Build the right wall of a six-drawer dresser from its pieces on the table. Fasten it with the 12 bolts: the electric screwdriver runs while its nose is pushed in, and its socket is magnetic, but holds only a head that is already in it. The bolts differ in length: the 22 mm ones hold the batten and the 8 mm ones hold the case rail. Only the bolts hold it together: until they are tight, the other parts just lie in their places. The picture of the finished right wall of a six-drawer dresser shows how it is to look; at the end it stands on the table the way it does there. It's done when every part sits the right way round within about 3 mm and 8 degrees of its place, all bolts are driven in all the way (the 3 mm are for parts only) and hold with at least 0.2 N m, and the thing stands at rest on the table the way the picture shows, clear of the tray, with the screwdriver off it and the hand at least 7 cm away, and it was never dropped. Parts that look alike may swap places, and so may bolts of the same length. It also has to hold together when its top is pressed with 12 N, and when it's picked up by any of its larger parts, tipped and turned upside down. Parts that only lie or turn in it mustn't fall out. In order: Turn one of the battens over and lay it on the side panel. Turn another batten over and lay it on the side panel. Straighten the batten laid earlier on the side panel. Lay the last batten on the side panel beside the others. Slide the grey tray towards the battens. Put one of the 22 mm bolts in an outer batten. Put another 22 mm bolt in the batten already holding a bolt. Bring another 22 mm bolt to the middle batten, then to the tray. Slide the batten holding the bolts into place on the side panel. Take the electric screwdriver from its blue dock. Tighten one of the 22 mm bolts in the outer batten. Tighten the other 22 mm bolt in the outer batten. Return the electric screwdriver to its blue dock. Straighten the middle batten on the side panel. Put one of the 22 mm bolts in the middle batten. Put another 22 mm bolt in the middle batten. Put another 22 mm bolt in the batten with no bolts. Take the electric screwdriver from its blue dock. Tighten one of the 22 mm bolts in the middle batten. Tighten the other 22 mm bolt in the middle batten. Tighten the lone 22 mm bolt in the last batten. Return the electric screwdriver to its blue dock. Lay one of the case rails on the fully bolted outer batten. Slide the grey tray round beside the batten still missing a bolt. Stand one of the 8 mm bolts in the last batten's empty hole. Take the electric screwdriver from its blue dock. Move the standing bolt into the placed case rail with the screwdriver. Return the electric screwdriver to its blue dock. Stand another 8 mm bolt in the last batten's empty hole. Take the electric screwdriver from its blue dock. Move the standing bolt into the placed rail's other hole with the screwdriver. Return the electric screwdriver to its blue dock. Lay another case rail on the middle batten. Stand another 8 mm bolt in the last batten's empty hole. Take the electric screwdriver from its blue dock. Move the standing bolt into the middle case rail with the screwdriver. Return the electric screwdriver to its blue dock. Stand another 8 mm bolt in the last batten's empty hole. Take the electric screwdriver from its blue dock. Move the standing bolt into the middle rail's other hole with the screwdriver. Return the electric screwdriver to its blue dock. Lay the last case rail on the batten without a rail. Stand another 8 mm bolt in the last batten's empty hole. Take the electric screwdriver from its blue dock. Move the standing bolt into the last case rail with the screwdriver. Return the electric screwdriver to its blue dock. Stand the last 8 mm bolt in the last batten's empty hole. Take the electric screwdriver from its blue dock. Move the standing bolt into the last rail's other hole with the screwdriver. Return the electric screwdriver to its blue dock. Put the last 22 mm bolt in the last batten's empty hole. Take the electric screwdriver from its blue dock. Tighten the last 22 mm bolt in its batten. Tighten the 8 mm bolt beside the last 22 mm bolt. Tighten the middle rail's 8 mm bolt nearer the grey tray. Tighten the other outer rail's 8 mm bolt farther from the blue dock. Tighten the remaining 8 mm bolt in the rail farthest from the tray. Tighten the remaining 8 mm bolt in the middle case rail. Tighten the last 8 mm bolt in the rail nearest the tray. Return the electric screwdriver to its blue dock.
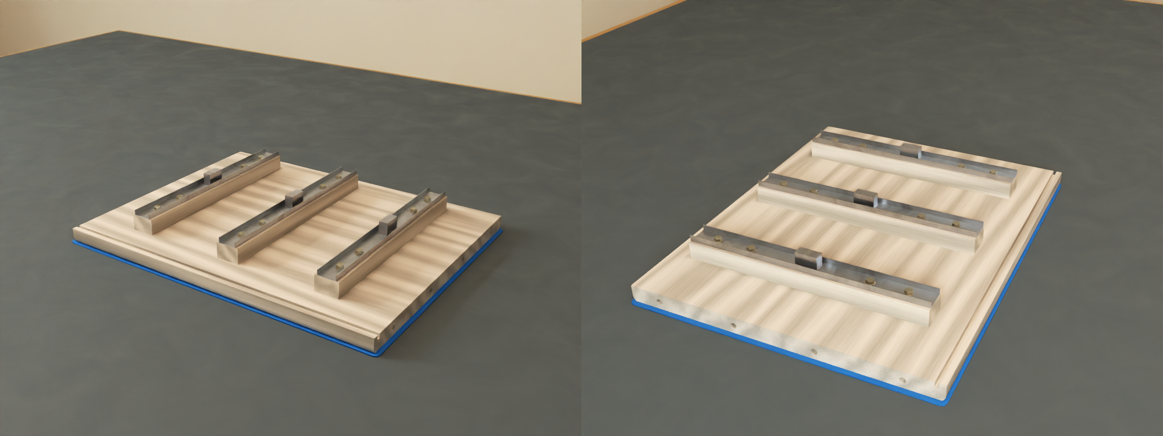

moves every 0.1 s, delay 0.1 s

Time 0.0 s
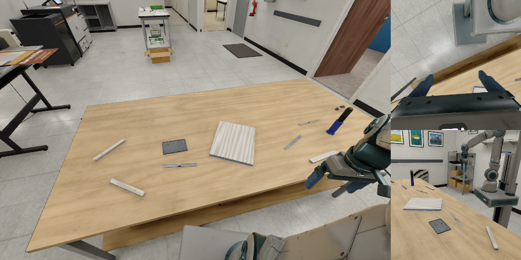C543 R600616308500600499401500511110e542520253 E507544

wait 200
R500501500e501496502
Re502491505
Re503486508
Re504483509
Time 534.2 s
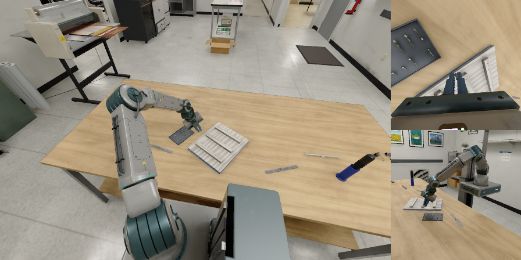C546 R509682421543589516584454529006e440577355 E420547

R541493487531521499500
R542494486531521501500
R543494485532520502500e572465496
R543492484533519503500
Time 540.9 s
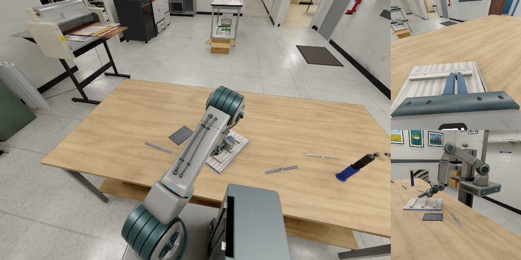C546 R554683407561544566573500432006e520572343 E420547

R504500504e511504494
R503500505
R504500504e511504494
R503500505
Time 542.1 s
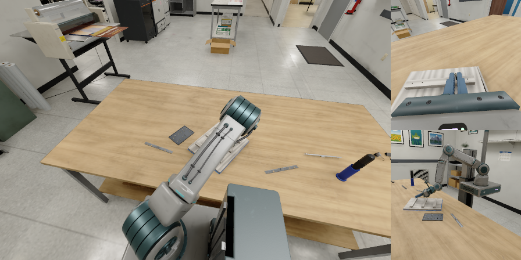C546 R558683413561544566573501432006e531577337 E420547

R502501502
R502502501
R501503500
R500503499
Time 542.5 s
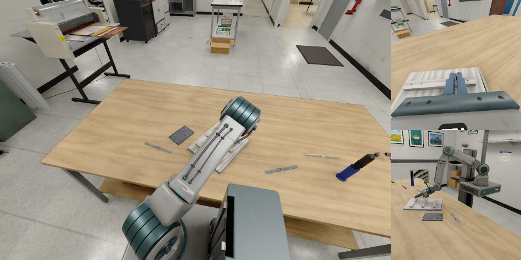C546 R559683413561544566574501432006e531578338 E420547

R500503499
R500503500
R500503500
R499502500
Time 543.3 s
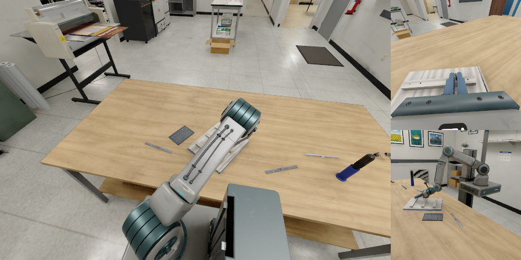C546 R559685413561543566574501432006e532579338 E420547

hold
hold
hold
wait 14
R500499500e504501497
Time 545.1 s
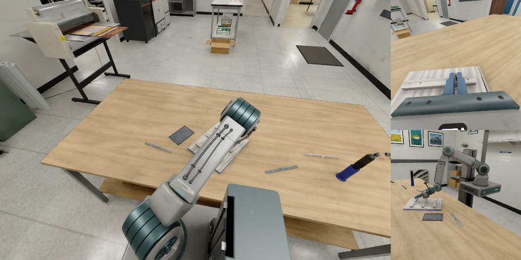C546 R559685413561544566574501432006e532579338 E420547

hold
R500499499e508503493
R498500500
R499501499
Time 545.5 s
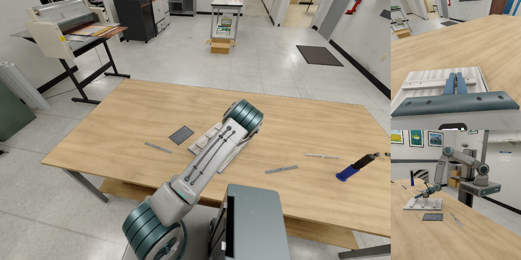C546 R559684413561544566574500432006e533579337 E420547

R500501500
R500502500
R500502500
R500502500
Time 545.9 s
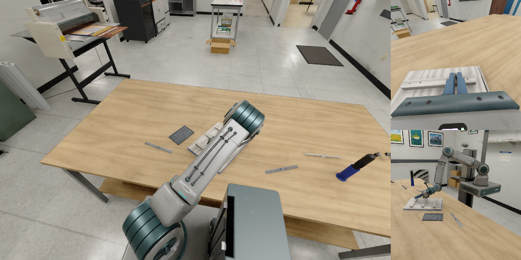C546 R559685413561544566574501432006e534580336 E420547

R500502500
R500502500
R500502500
hold
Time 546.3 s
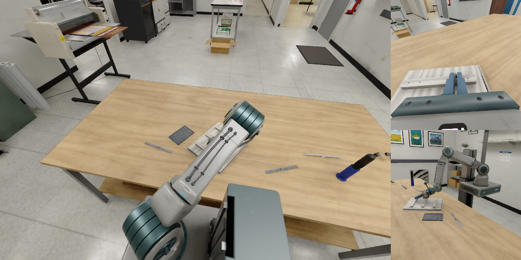C546 R559686413561544566574501432006e534581337 E420547

R500501500
R500502500
hold
hold
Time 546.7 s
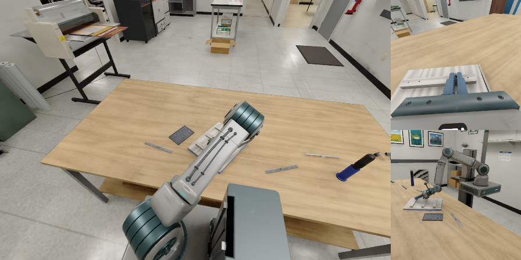C546 R559687413561544566574501432006e535581337 E420547

hold
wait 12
R500500500500500500515
R500500500500500500508
hold
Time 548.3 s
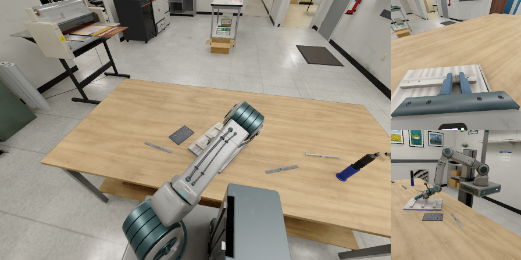C546 R559686413561544566574501432021e534581337 E420547

hold
hold
hold
hold
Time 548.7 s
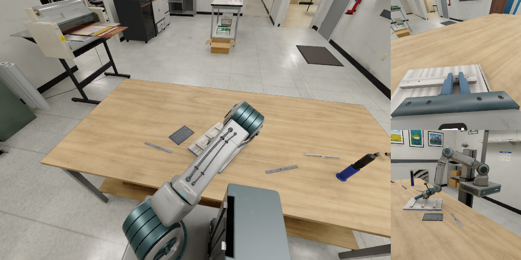C546 R559686413561544566574501432014e535581337 E420547

hold
hold
hold
hold
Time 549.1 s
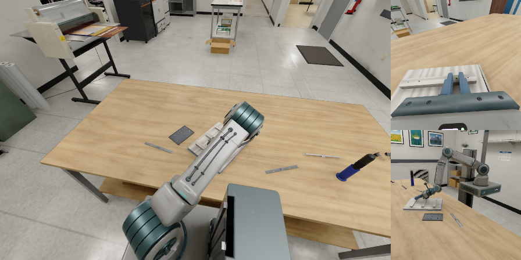C546 R559686413561544566574501432014e535581337 E420547

hold
hold
hold
hold
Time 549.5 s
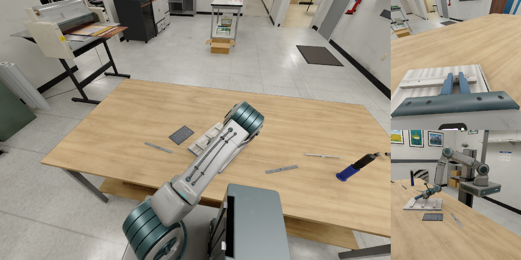C546 R559686413561544566574501432014e535581337 E420547

hold
hold
hold
hold
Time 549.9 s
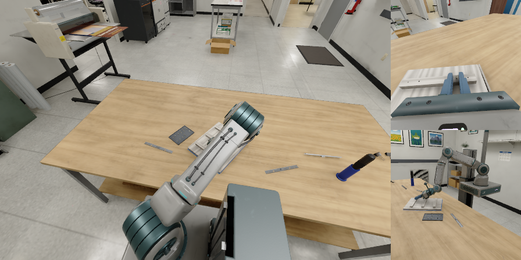C546 R559686413561544566574501432014e535581337 E420547

hold
hold
hold
hold
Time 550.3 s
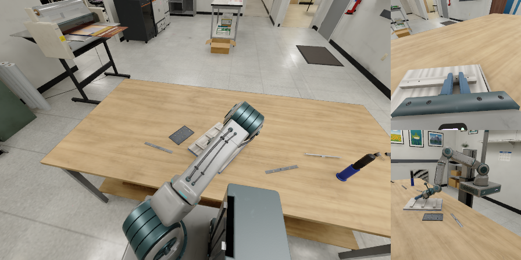C546 R559686413561544566574501432014e535581337 E420547

hold
hold
hold
hold
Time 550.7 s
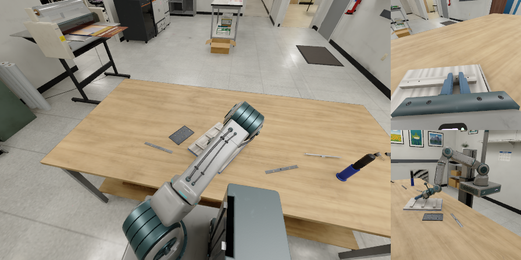C546 R559686413561544566574501432014e535581337 E420547

hold
hold
hold
hold
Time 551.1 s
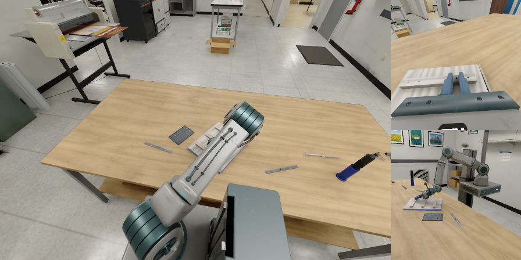C546 R559686413561544566574501432014e535581337 E420547

hold
hold
hold
hold
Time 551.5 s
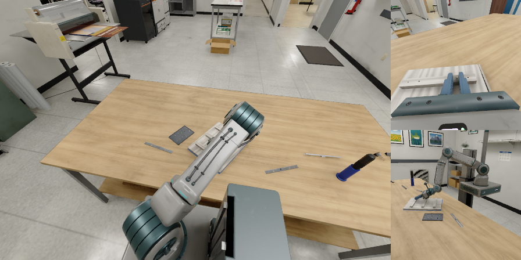C546 R559686413561544566574501432014e535581337 E420547

hold
hold
hold
hold
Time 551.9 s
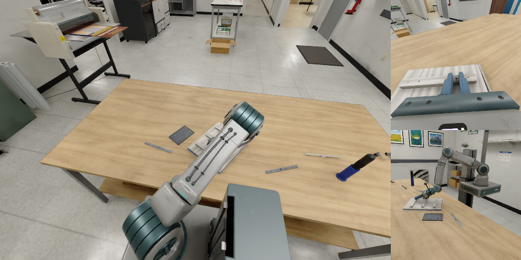C546 R559686413561544566574501432014e535581337 E420547

hold
hold
hold
hold
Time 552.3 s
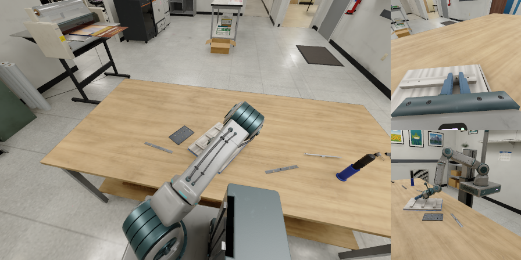C546 R559686413561544566574501432014e534581337 E420547

hold
hold
hold
hold
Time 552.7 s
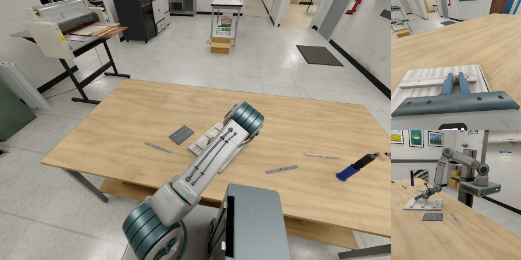C546 R559686413561544566574501432014e535581337 E420547

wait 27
R499499499
R498497498
R497493497
R497488497
R495483497499499501500
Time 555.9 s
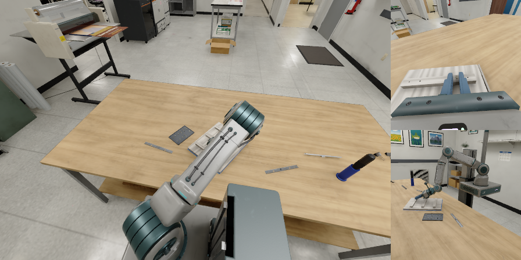C546 R558685412561544566574501432014e534579336 E420547

R491481498498495503500
R484483501495490507500
R476488504491483511500
R466493507488477513500
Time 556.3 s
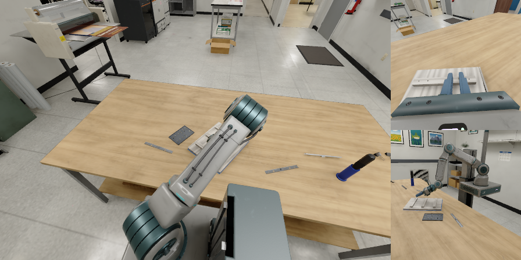C546 R554678412551551569580502439014e533568330 E420547

R457498507486472514500
R451501507485468512508
R447501507484466509500
R444500507483466504500
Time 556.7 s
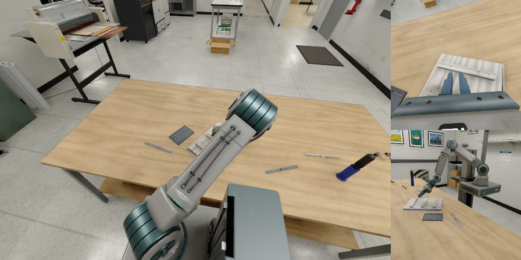C546 R536677415513570570596509474022e533563324 E420547

R442500508482467499500
R443501509481467494500
R446501509480469490500
R450501508479471487500
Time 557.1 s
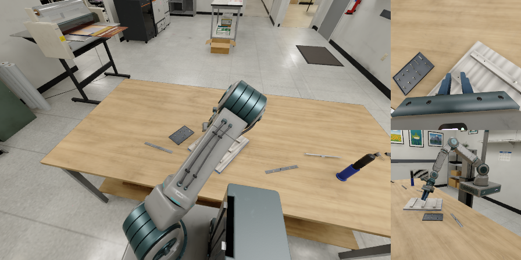C546 R514677418488586549598504518022e518558334 E420547

R453501507477474485500e434498538
R458501507476476483500
R462500506475478481500
R464501506474479481500
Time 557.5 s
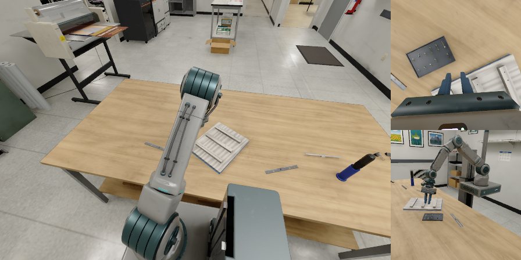C546 R496677420496599516585495552022e492560349 E420547

R466502505474481482500
R472507503477484484500
R479513502482489487500
R487520500488493492500e481535517
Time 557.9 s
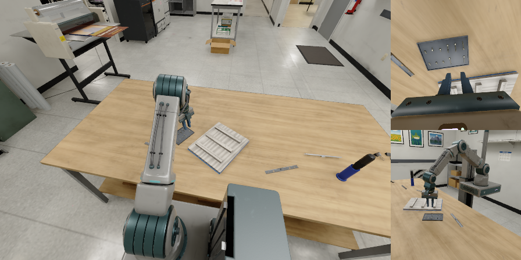C546 R484678422517598487570497572022e477570357 E420547

R493524500494496496500
R498523499
R499518500
R500512500500500500500
